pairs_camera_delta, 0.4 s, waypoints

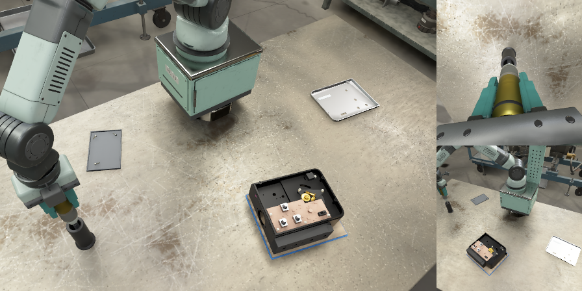R -319 122 668, -8 60 80, 82 -42 40, 33. Camera 829, 8 -60 -80

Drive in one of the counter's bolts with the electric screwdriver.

position x=+20 y=-38 z=-54 rotation rx=+0.0 ry=-0.3 rz=-0.3 grip=-10
